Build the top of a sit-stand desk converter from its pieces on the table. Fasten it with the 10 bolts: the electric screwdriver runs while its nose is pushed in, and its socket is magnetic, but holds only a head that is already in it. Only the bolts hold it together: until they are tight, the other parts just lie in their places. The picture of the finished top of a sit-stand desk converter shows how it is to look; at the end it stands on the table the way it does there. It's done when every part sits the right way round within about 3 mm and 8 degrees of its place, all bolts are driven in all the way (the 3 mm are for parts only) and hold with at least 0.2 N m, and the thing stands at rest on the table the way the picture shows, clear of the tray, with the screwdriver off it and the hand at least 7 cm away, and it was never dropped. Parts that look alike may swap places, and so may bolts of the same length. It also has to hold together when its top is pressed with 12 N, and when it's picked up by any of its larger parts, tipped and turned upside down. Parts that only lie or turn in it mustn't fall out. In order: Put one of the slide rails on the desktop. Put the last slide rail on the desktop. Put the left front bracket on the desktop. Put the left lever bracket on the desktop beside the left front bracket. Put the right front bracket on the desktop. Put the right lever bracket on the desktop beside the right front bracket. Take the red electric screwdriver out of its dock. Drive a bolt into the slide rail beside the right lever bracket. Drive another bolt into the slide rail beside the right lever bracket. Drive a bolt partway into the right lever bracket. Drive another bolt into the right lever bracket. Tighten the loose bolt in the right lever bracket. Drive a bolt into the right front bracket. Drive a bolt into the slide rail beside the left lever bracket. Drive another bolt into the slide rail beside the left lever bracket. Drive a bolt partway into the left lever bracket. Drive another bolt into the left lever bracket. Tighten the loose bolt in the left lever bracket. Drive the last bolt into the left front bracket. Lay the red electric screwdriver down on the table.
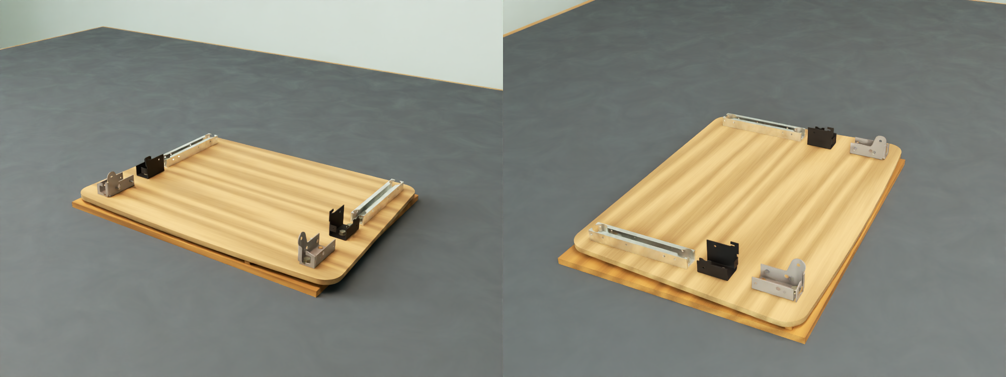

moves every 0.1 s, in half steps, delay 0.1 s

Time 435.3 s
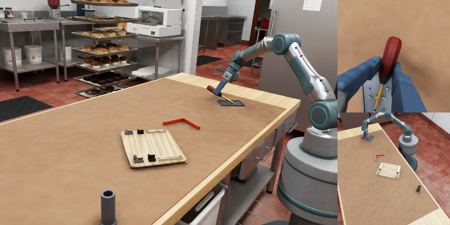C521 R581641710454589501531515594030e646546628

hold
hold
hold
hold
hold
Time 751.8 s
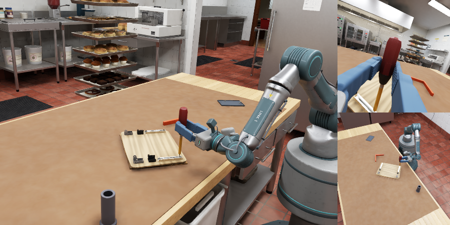C521 R518611514430491571572500570030e615546506

hold
hold
hold
hold
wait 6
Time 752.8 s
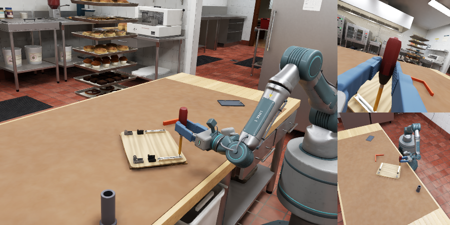C521 R518611514430491571572500570030e615546506

hold
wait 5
R503496502
R509496505
R512498507
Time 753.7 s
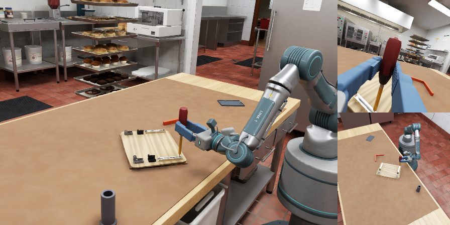C521 R519611514430491571572500570030e615546506

hold
R503498502
R502502501
R502508501
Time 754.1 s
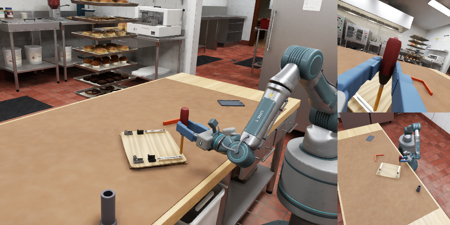C521 R520611515430491571572500570030e615546506

R503510499
R503508499
R503504499
R503504499
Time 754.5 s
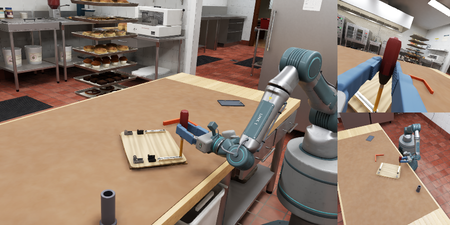C521 R520614515430491571572500570030e614547505

R503504502
R503504502
R503502502
R504502500
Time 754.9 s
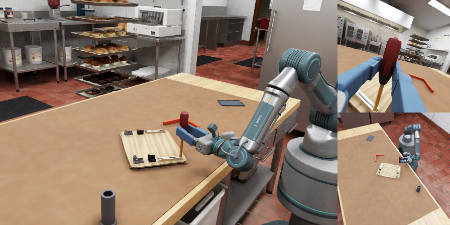C521 R520616515430491571571500570030e614548505

R503500502
hold
R502498501
hold
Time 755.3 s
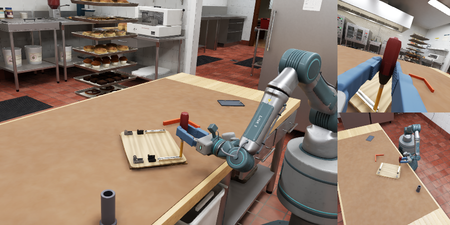C521 R520616515430491571572500570030e614548505

hold
hold
R503496502
hold
R502498501
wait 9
R502500501
R502504501
R502506501
R502506501
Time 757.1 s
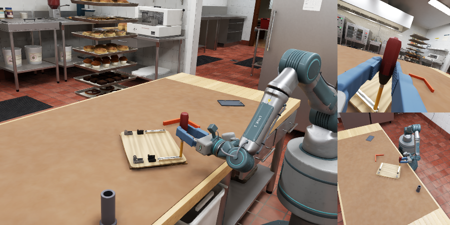C521 R520616515430491571572500570030e614549505

R502502501
hold
R503502499
R504502500
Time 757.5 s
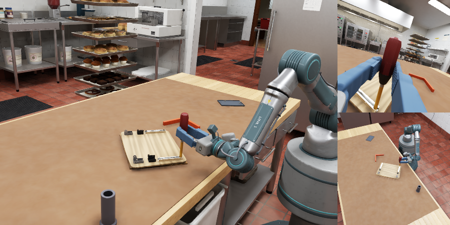C521 R520617515430491571572500570030e613549504

hold
hold
R502502501
hold
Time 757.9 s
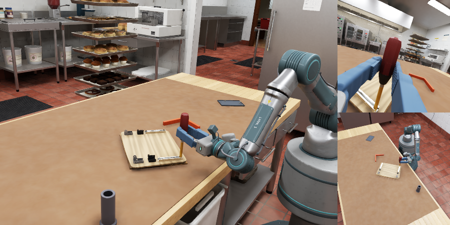C521 R520617515430490571571501570030e613549504

hold
hold
hold
hold
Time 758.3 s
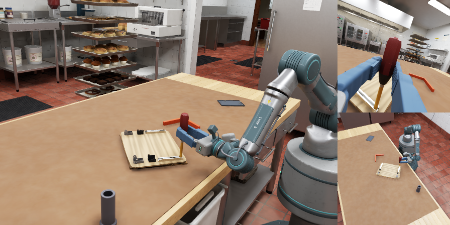C521 R520617515430490571571501570030e613549504

hold
hold
hold
R502502501
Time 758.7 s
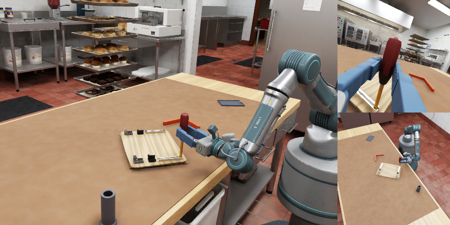C521 R520617515430491571571501570030e613549504

hold
hold
hold
hold
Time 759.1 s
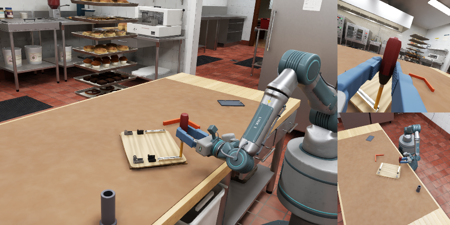C521 R520617515430491571571500570030e613549504

hold
R502502501
hold
hold
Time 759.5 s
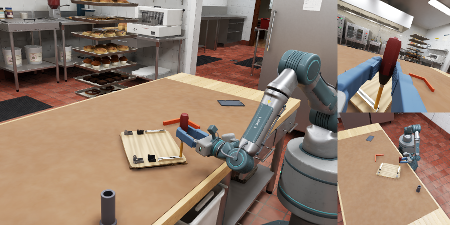C521 R520617515430491571571500570030e613549504

hold
hold
hold
R502502501
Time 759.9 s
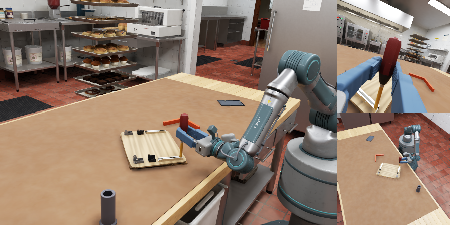C521 R520617515430491571571500570030e613549504

hold
hold
hold
hold
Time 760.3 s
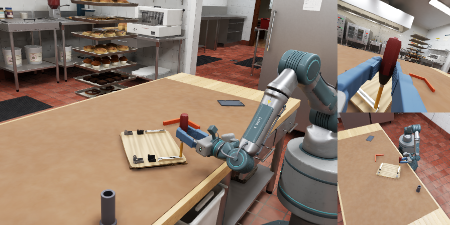C521 R520617515430491571571500570030e613549504

hold
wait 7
R502500501
R502496501
R495492497503500495500
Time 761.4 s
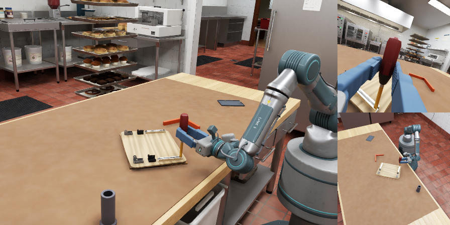C521 R520617515430491571571500570030e613549504

R486490492508500486500
R491490488512498491500
R508490486512498507500
R521492491509498521500
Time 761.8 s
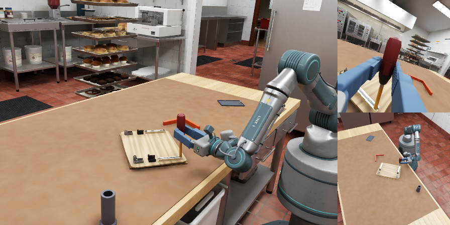C521 R518616513430491570571491570030e613549504

R527494501500500525500
R523494515489500519500
R516494525481500510500
R503494527478500499500
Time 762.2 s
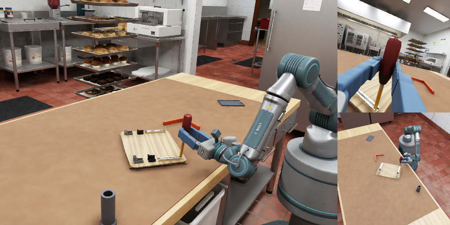C521 R522616514431483570571504571030e612552502

R488498521481500489500
R486496508493500484500
R491492491510500490500
R498490483517500498500
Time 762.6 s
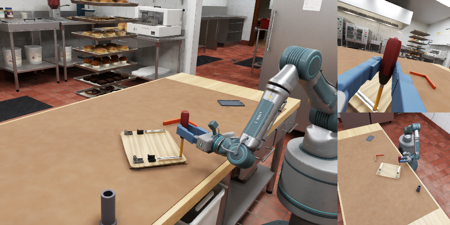C521 R520615516430494571571504570030e614547506

hold
hold
R503496502500500500500
hold
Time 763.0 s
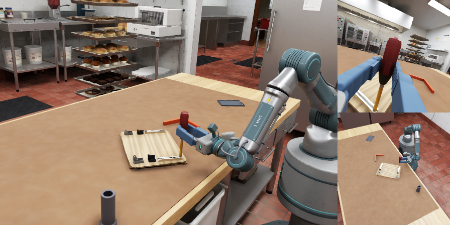C521 R520615515430490571571500570030e614548505

R503496499
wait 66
R502492501
R502484501
R504472505
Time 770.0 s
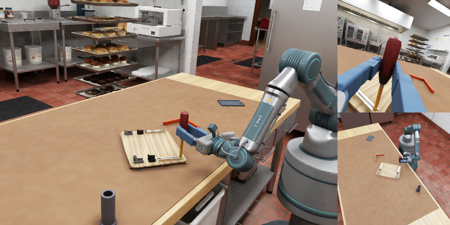C521 R520615515430490571571500570030e614548505

R505462512498504499500
R509464528498510495500
R518476549498516492500
R528488573497522489500
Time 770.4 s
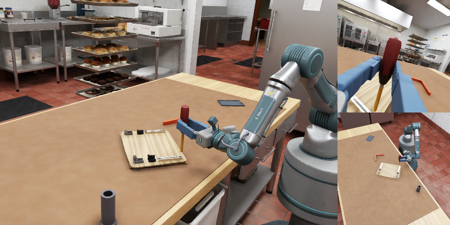C521 R520609518433492573574499568030e616544508

R537496589494528485500
R539498599493532484500
R539500602491532483500
R538500604488532484500
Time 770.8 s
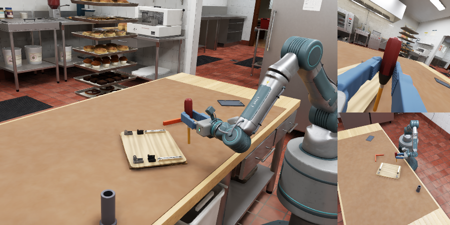C521 R528609538450503586586492550030e617537517

R543500608488530484500
R544498609487530486500
R544498609487528486500
R545502605486526488500
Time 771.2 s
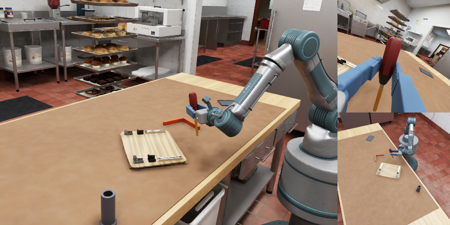C521 R535609558468514594593486534030e618533525

R544502602487524490500
R545502600487524490500
R547506604485526489500
R551508606484526491500
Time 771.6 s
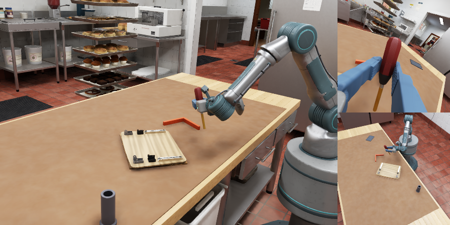C521 R545610580487526596596480518030e619528537

R553510610483524493500
R555508611482522495500
R558508610482522495500
R560508609483522497500
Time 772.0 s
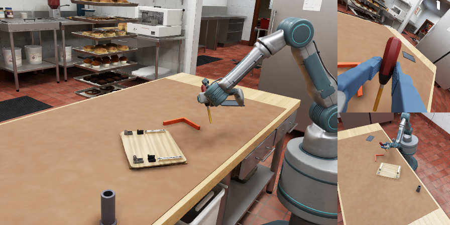C521 R556613604506538592597476504030e622524549

R563508608483522497500
R565508605482522499500
R566506603484520500500
R564506602486518501500
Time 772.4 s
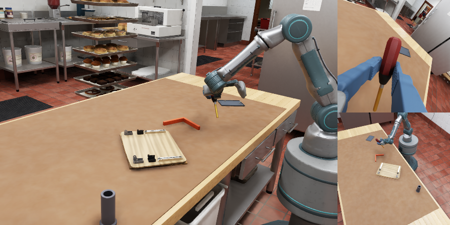C521 R569616627522549584596473491030e626522562

R558508597485518503500
R556508593484518505500
R560506593485516506500
R567508594485516506500
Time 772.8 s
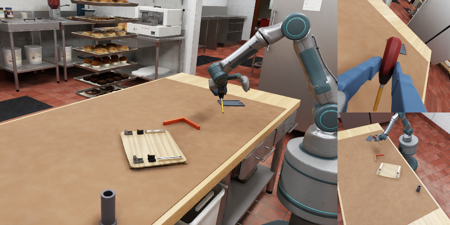C521 R582619648532560573594472481030e631521573

R567510597487516507500
R568512600489516508500
R566512599488516509500
R566510596488516509500
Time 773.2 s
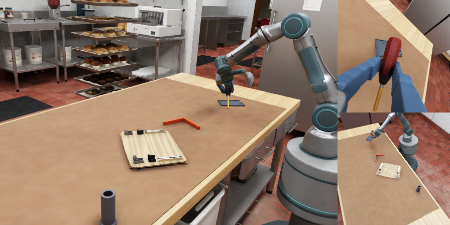C521 R596622668538569562593474472030e636521584

R567508594490516510500
R565508589491514511500
R561506584494512510500
R560508581496512511500
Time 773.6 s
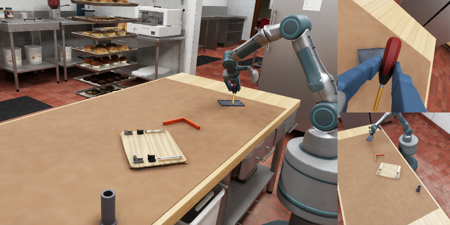C521 R610625688539577551591478464030e641524596

R560508581496514511500
R564506582495514513500
R566504583497514514500
R566504583499512513500
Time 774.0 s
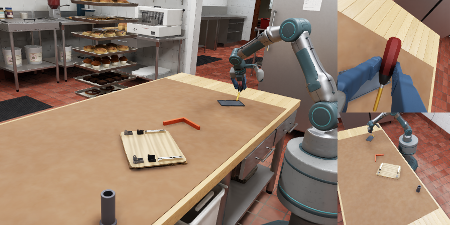C521 R624627706537582543588484456030e645528607

R563506581500512512500
R554512571500512512500
R541522555502508508500
R522528531504504505500
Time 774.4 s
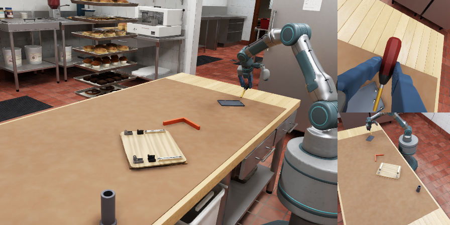C521 R637630723532587538585491448030e651534618

R505526507
R497520494
R493516487500500500500
R493512487
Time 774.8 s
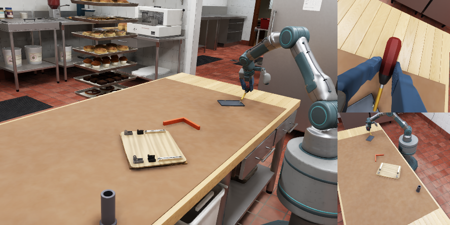C521 R640637727532587539584494446030e652538622

R494506490
R498500492
R500498496
hold
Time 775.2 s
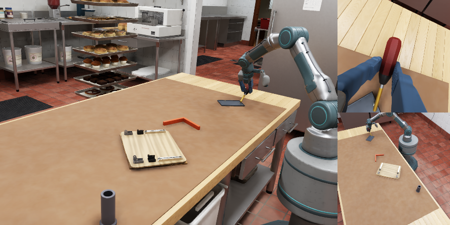C521 R639639726532587539584494446030e651538622

hold
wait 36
R493496492
R488498484
R488498484
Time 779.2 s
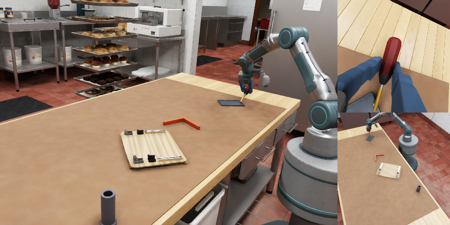C521 R638639725531587538584494446030e651538622

R492498489500498500500
R495498493
R498496495500500500500
hold
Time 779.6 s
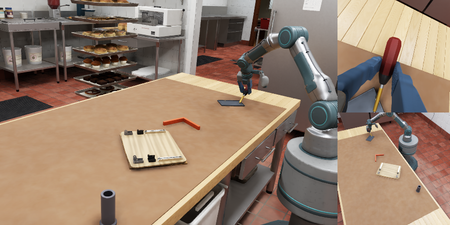C521 R637640723531587539584493447030e650537621

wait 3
R501496498
hold
R501498498
hold
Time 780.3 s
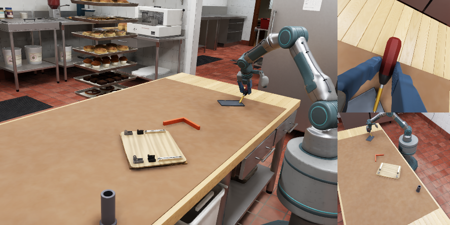C521 R637640723531587538584493446030e650537621

hold
hold
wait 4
R499496493
R498494487
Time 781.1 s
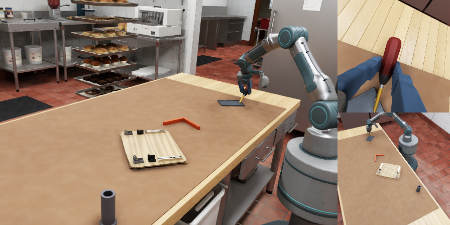C521 R637640723531587538584493446030e650537621

R497494489
R495494493
R496496495500500500500
R496496495
